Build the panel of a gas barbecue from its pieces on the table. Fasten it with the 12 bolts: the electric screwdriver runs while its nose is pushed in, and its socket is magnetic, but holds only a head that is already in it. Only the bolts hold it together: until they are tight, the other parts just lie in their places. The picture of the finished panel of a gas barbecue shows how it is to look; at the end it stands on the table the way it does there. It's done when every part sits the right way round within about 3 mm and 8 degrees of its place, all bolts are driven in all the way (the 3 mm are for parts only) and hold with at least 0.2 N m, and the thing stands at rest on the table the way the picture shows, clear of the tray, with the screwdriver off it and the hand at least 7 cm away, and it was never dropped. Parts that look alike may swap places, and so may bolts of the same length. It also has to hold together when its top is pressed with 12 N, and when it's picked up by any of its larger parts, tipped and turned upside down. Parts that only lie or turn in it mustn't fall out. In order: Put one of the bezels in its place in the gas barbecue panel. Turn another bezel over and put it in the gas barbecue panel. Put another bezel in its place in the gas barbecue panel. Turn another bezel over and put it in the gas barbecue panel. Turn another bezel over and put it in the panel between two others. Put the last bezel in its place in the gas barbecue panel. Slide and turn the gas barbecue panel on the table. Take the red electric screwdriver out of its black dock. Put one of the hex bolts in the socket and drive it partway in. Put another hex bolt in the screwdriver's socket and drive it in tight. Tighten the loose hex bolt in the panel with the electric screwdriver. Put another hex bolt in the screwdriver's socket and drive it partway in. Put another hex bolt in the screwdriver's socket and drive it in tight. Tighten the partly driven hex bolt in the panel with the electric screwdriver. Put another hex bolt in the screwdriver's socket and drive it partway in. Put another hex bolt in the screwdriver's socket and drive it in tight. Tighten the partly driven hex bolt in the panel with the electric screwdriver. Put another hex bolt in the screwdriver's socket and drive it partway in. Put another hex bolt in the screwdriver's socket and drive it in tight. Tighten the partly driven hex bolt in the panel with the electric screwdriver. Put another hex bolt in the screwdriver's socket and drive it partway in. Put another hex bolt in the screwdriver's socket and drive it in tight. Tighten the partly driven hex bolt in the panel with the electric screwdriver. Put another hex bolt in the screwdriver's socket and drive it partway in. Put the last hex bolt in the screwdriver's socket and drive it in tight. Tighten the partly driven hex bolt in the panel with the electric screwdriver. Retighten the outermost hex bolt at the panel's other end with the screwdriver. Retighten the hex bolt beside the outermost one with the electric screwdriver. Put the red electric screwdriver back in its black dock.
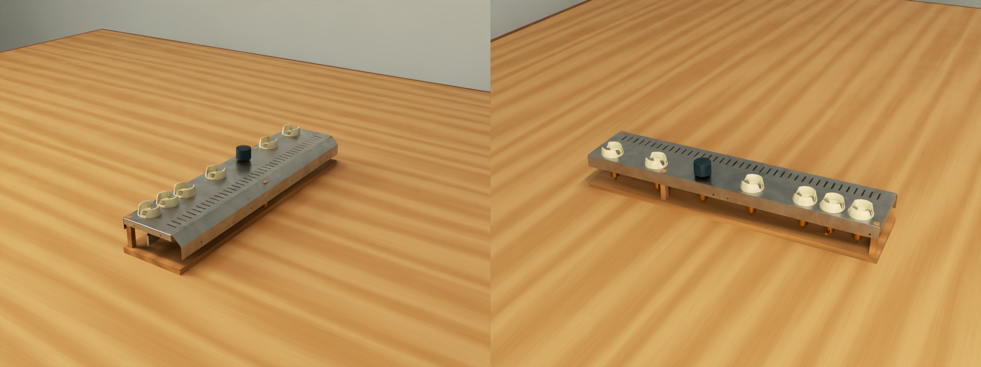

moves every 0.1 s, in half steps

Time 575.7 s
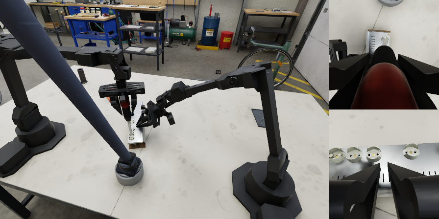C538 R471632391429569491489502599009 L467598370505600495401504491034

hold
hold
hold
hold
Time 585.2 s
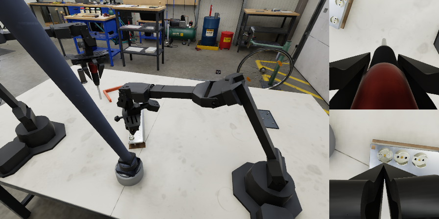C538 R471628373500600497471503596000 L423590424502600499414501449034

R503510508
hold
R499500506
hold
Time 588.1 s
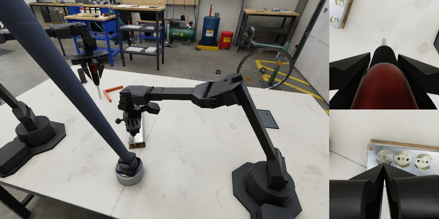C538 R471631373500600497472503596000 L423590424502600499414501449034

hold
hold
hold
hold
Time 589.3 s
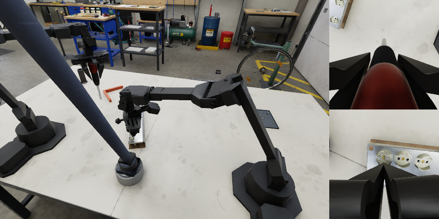C538 R471631373500600497472503596000 L423590424502600499414501449034

hold
hold
hold
hold
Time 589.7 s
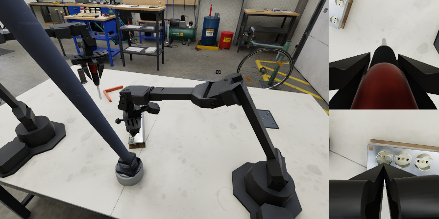C538 R471631373501600498472503596000 L423590424502600499414501449034

hold
hold
hold
hold
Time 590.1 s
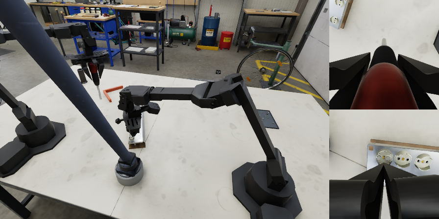C538 R471631373501600498472503596000 L423590424502600499414501449034

hold
hold
hold
hold
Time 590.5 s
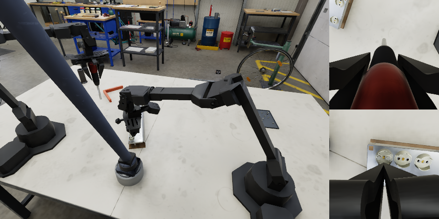C538 R471631373501600498472503596000 L423590424502600499414501449034

hold
hold
hold
hold
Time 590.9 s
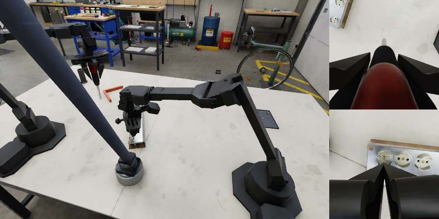C538 R471631373501600498472503596000 L423590424502600499414501449034

hold
hold
hold
hold
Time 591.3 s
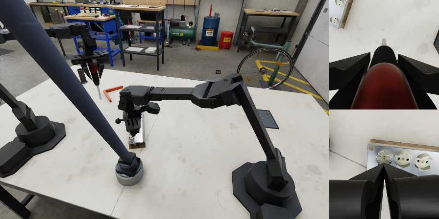C538 R471631373501600498472503596000 L423590424502600499414501449034

hold
hold
hold
hold
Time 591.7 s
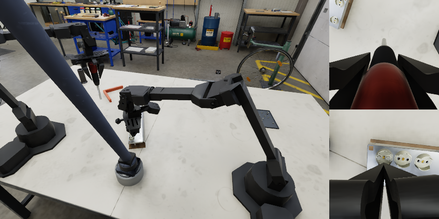C538 R471631373501600498472503596000 L423590424502600499414501449034

hold
hold
hold
hold
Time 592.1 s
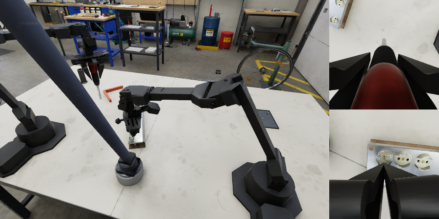C538 R471631373501600498472503596000 L423590424502600499414501449034

hold
hold
hold
hold
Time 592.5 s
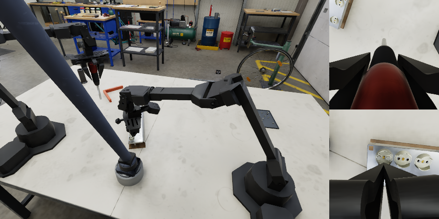C538 R471631373501600498472503596000 L423590424502600499414501449034

hold
R506526495
R509532496497498492500
R511540495496498491500
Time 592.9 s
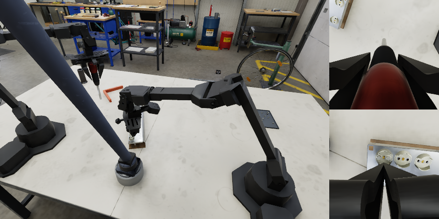C538 R471631373501600498472502596000 L423590424502600499414501449034

R514546492495498489500
R516554491493500487500
R519560492494500485500
R522568489
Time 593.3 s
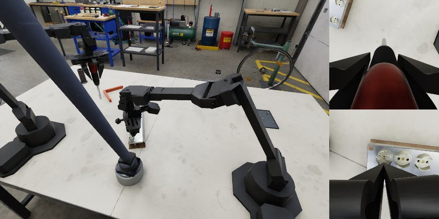C538 R471631373501600498472503596000 L423590424502600499414501449034

R523574488493500483500
R525578487492500481500
hold
R527580486
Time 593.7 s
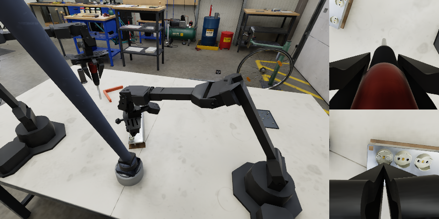C538 R471631373501600498472502596000 L423590424502600499414501449034

hold
hold
R494480502502500506514 L501492502502500496500
R494480502502500506505
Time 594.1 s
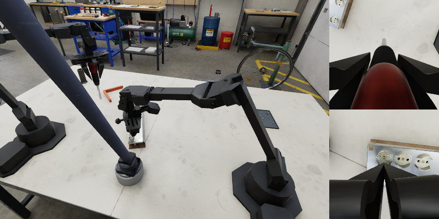C538 R471631373500600498472502596003 L423590424502600499414501449034

hold
hold
R497480502502500503500
hold
